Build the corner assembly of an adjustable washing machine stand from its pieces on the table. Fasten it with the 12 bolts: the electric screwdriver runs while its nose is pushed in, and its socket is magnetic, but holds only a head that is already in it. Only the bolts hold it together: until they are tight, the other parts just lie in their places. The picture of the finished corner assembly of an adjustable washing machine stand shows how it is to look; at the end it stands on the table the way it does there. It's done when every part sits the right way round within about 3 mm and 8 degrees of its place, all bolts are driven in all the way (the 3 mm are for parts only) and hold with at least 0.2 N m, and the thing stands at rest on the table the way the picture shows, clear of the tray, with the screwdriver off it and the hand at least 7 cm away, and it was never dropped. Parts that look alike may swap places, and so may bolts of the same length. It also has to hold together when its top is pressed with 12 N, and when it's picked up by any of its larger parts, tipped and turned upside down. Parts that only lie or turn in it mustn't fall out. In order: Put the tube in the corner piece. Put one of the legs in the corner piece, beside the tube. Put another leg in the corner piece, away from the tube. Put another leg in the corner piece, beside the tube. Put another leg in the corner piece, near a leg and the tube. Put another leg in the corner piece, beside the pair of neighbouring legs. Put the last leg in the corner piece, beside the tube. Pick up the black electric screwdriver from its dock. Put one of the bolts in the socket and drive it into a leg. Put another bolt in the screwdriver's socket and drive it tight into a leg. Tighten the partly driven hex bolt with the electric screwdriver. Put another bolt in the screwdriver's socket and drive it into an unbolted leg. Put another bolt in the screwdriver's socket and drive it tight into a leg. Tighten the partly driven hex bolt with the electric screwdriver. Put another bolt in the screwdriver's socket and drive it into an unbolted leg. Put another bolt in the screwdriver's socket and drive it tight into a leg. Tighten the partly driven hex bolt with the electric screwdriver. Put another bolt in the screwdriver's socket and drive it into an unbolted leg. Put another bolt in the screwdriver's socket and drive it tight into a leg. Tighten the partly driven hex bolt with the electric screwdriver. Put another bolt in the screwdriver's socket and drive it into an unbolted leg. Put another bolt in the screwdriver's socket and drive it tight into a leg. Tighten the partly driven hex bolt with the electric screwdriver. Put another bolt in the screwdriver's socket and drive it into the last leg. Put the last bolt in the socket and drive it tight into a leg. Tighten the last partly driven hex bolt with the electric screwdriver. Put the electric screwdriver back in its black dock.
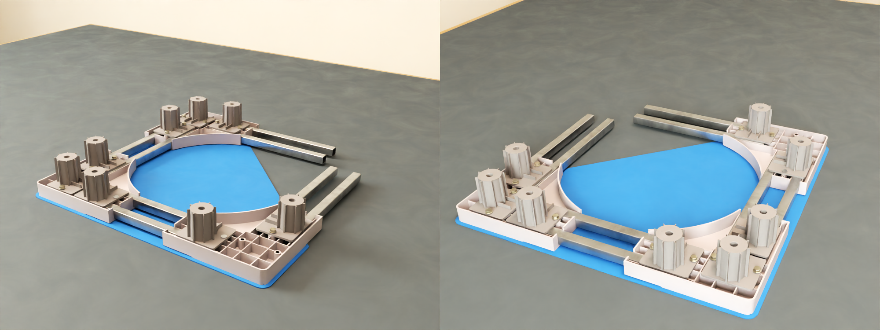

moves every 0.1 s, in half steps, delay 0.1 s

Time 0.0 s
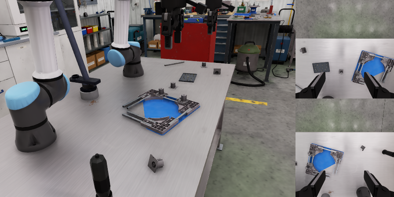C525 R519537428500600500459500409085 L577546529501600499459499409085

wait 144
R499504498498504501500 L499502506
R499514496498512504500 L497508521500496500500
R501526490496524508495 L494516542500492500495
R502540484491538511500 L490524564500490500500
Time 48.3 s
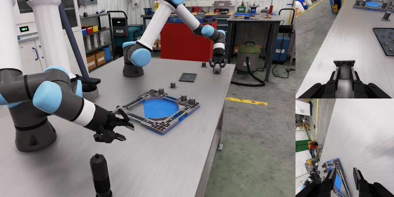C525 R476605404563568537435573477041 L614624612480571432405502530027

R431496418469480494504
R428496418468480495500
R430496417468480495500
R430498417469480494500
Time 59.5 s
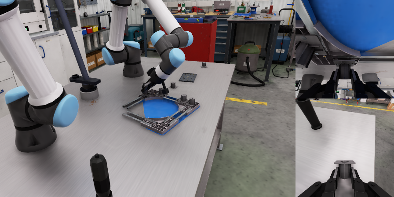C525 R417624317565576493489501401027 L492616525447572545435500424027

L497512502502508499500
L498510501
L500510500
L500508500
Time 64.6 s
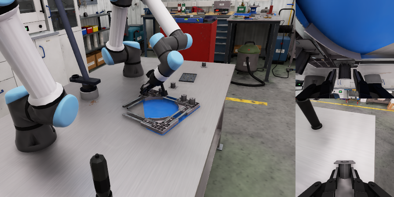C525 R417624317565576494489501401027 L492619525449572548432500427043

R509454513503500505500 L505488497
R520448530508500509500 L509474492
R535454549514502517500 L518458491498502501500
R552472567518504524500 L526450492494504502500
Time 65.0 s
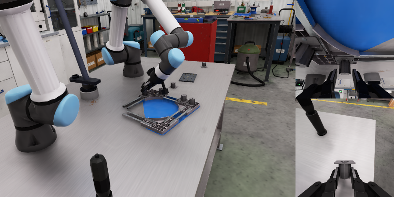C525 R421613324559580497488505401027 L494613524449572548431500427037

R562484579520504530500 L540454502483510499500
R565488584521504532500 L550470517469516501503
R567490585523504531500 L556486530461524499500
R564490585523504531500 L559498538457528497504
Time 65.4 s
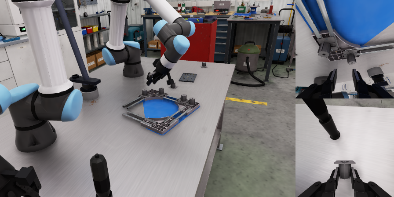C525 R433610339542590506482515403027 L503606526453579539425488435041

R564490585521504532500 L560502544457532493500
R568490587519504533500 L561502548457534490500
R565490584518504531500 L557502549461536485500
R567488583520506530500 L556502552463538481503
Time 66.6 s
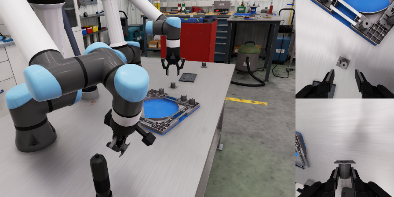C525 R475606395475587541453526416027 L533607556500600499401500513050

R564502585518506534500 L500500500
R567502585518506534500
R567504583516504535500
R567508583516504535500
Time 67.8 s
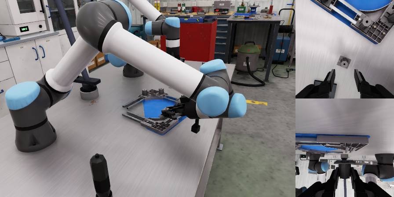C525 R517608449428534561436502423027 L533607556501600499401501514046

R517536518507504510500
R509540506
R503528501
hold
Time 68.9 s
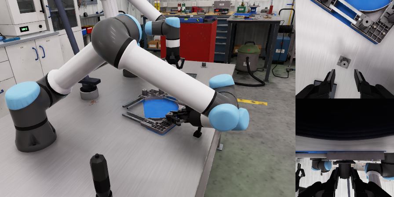C525 R520616453427527563435500424027 L533607556501600499401501514046

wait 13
R500504500
R500508500497500499500
R500512500
R501512502499500498500
R500510500
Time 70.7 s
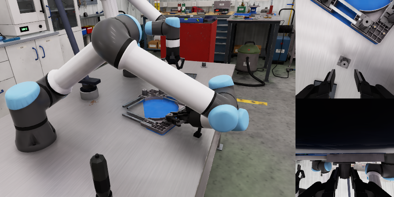C525 R520618453427528562435499424027 L533607556501600499401501514046

R500506500
hold
R500500500
hold
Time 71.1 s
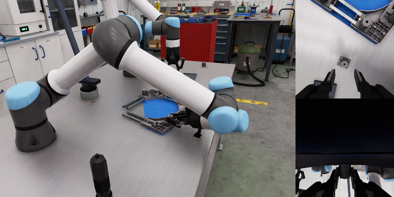C525 R520619453427528562435499424027 L533607556501600499401501514046

hold
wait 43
R500500500500500500514 L500508500
R500500500500500500510 L503524501501498502500
R503494498 L503536501
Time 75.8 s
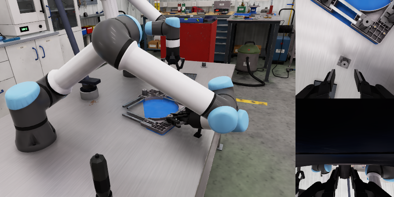C525 R520619453427528562435500424035 L533607556501600499401501514046

R511480491 L501544502503498501500
R518462476497502499500 L500542500
R519444461493502500500 L502532499
R509434448487504502500 L501524502
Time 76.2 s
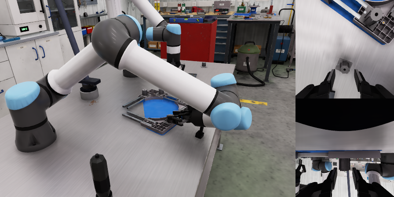C525 R522614450427529562434499424037 L533616556499600501401499512046

R490432442479506504500 L499522503
R474436436474508505504 L498518501
R463442433469510504500
R452454431466512503497 L500500500500500500468
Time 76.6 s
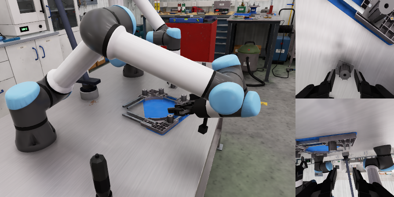C525 R521600438430537561431487429042 L533621557500600501401500512046

R442468435468512502500
R432480435468512502500 L500500500
R425490437468514502500
R417498437468514502500
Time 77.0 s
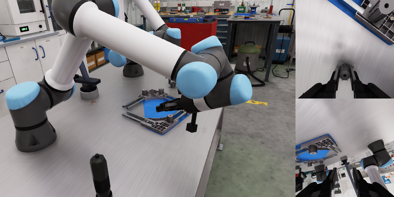C525 R509592423435550557425469441039 L533621557499600500401499512025

R415498441468514502500
R415498441467516501504
R415500441467518501500
R412504441468518499500
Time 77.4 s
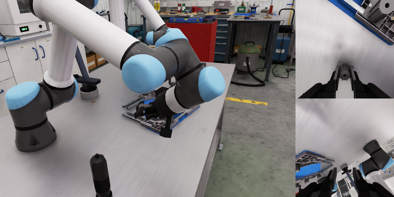C525 R490592410441561552419456460042 L533621557499600501401499512025

R416504438470518498500
R416502438470520498500
R415502441470520498500
R412502441470520498500
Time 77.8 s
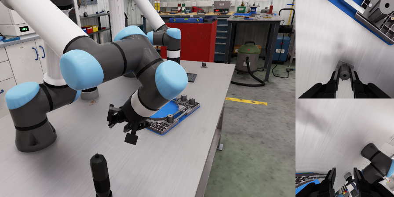C525 R471593396449572546415450484043 L533621557499600501401499512025

R416500438470520498503
R417498437472522497500
R417500437473522496500
R418502439474524498497
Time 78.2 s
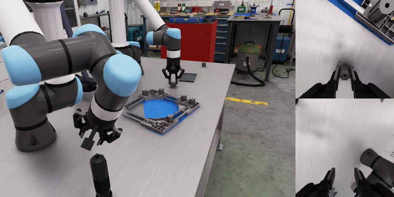C525 R450593381459583537414451513046 L533621557499600501401499512025

R416500438474526498500
R416500438475524495500
R417502437475524495500
R416502436475526495500
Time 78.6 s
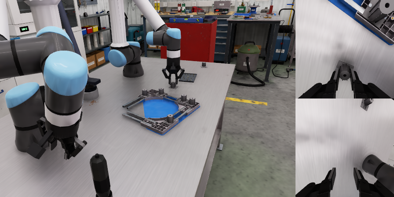C525 R434593369467589530416458535043 L533621557499600501401499512025

R417498440477526494500
R416500443478526493505
R415504441478528493500
R413510445480528492500
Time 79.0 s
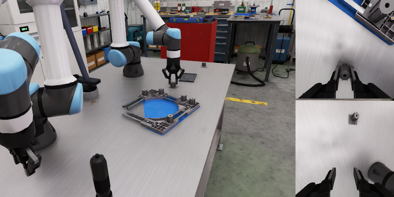C525 R413594355479596520426471560049 L533621557500600501401499512025

R409514453480528492500
R410522459482528491500
R413530464482528491500
R416538467483526489500
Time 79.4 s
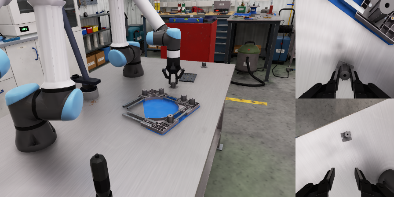C525 R394598345490599510440486579048 L533621557500600501401499512025

R420540474486526490503
R432536481487522492500
R451526484491516494496
R471516488495510496500
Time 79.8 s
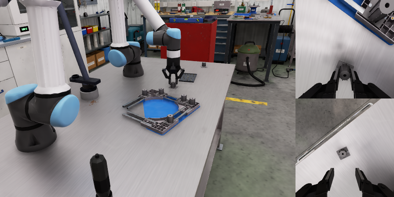C525 R378606340499600502455497589051 L533621557500600501401499512025

hold
hold
R500500500
hold
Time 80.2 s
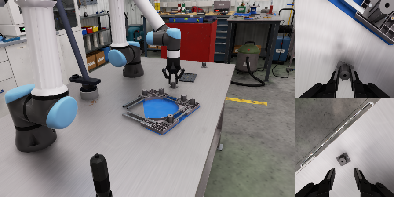C525 R375607339500600501458499591046 L533621557500600501401499512025

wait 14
L500500500
R501512497500494500500 L499486498
R500528493501488497500 L499466496
R502542492501486497500 L494450484500502500500
R500548493502486499500 L486444468500502500500
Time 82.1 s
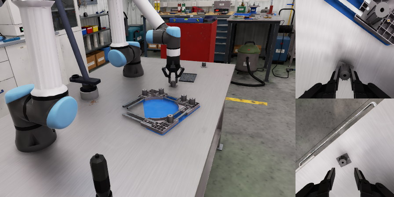C525 R375610338501600501454499589046 L533618556500600500401500512025

R499540496 L477454443500504500500
R501528497 L470470419
R502520499 L467482404498504501500
R500520500 L466484398498506501500
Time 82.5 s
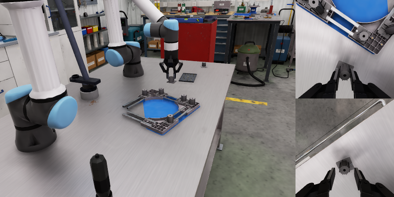C525 R375618337501600502448499586046 L528608544500600501401500515025

R498512501 L467484400498506501500
R498506501500500500468 L467484400498506501500
L464488399497506502500
L464492399496506501500
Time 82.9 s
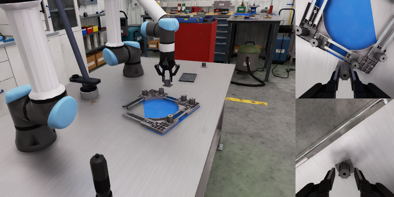C525 R375621337501600502448499586032 L520604519500600501402500519025

R500500500 L465496403497506499500
L466498405498504501500
L466500405498504501500
L462502403498506501500
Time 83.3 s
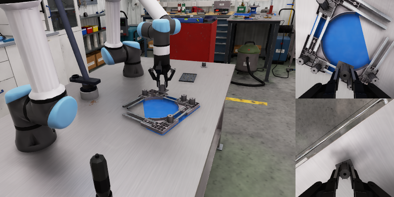C525 R375621337501600502448499586025 L512603498500600500403500523025

L462504403497506499500
L462508400497506499500
L463512397498506501500
L463514395497506502500
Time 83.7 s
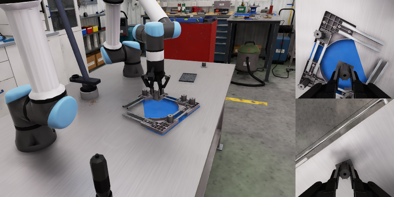C525 R375621337501600502448499586025 L505603479500600500404500527025

L467514400497504499500
L471516409497504499500
L477524433497504499500
L488532460
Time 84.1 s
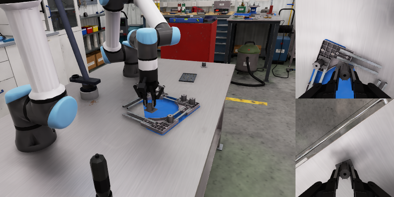C525 R375621337501600502448499586025 L497606458500600500405500530025

L498536482
R500500500 L501536494
L502524499
hold
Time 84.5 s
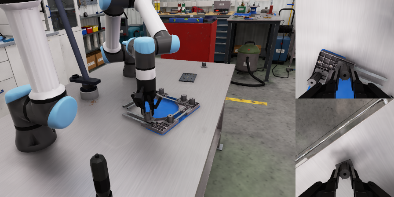C525 R375621337501600502448499586025 L496613452500600499405500531025

hold
L502500499
hold
hold
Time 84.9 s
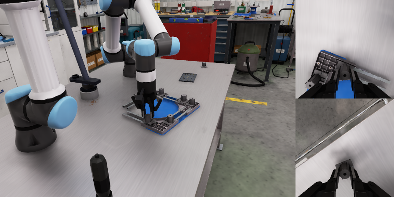C525 R375621337501600502448499586025 L496615452500600499405501531025

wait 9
L501502502
L504508502501500502500
L508512502501498502500
L506514501
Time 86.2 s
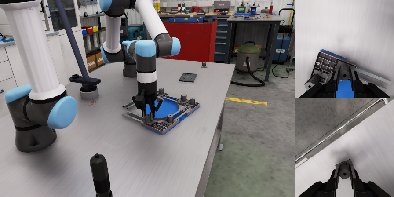C525 R375621337501600502448499586025 L497616452500600500405500531025

L503512501
hold
hold
hold
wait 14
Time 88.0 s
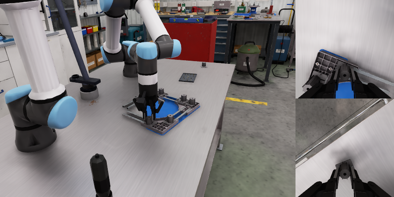C525 R375621337501600502448499586025 L497618452499600499405500530025

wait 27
R500490500 L500502500500500500515
R502470499 L500502500500500500512
R512454504 L500492500
R529448514 L500470500
R553456525 L502444503500496500500
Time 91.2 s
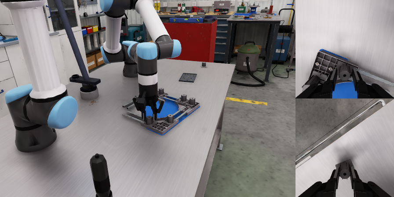C525 R376616337501600502448499586025 L497617452499600500405500530038

R579478536 L508420512500490500500
R595494542 L513408520500482500500
R599498544499502498500 L517404529500474500500
R598498543499502498500 L519404536501470502500
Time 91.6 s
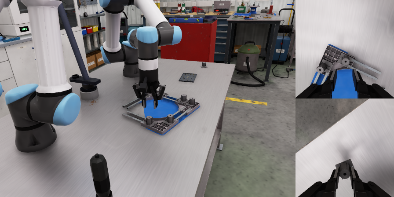C525 R392610345500600502448499586025 L499601455500600499403500523037

R603498542 L520398537501468502500
R600498542502502499500 L518402538503468501504
R600498546 L518400538502468499500
R596502547 L520406537503468501500
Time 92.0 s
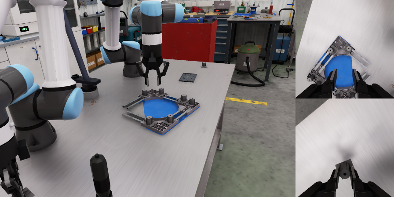C525 R417609355499600501450499587025 L503577464500600499400500496042

R596502547 L523410542501468502497
R594502551501502497500 L527418547500468500500
R594498555 L529426555502468499500
R590498556 L531440561503470501500
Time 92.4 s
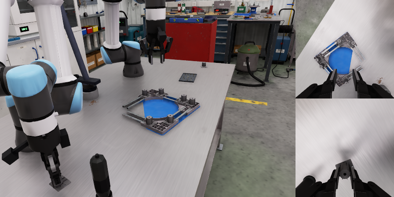C525 R438609366499600501451499587025 L508558474500600498404499472038

R589498558499502498500 L535448568501468502500
R586498561 L537464574501468502500
R586498568 L543476582503468501500
R583498570 L546486587502468499504
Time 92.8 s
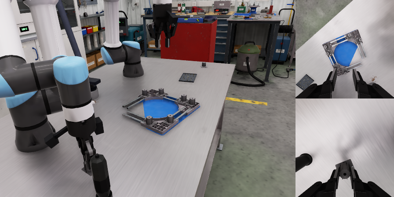C525 R457609380499600500451500587025 L516548490499600498413499450038

R579498572501502497500 L548496590502468499500
R575496573 L551500591502468499500
R573494577502502499500 L553500594502468499500
R571494585 L553500597502468499500
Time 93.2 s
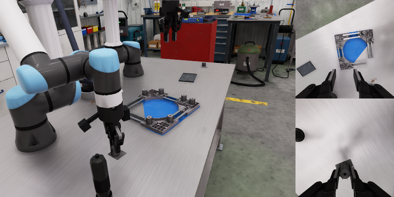C525 R474608396500600500452500588025 L527547510500600499428499430042

R569498589 L552500600503468501500
R566502588501502497500 L552500600503468501503
R566504588 L550500597502468499500
R564502589 L549500592502468499496
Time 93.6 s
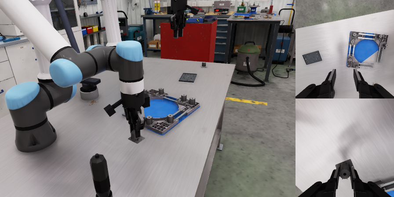C525 R486607413499600499453500588025 L537547529499600499445499416045

R565500591502502499500 L550500594502468499500
R564498589 L550500594502470499500
R563498583 L549500592502470499500
R554506570 L550500594502468499500
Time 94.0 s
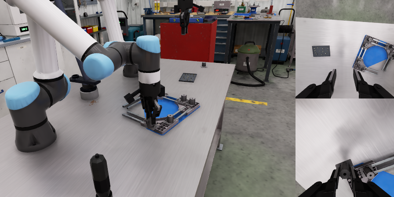C525 R500607433499600499454500589025 L548547550500600499467499406041

R535520546 L546502594502468499500
R519530526 L547500596503468501500
R508536509 L550498594503468501504
R501530502 L550500594502468499500
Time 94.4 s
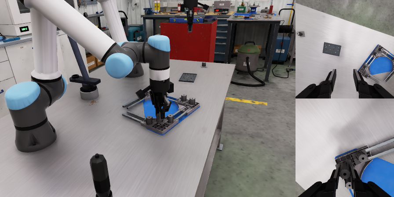C525 R508611444500600500455500589025 L558547571500600499491499400041

R500514500 L552500595502468499500
L552502595502468499500
L553502594503470501500
L552500593503470501500
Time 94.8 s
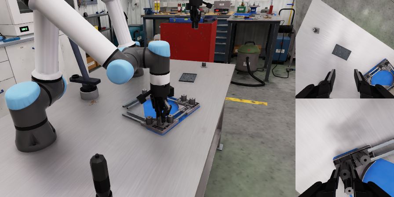C525 R509615445500600500454500589025 L571547595500600499518499402045

L550498594502468499500
L549504592502468499503
L545512585502468499500
L543526579502468499495
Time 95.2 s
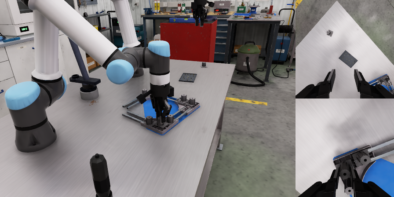C525 R509615445500600500454500589025 L580547613501600499538499408049

L540536574502468499500
L535550568503468501500
L533560560502468499500
L528574553502468499500
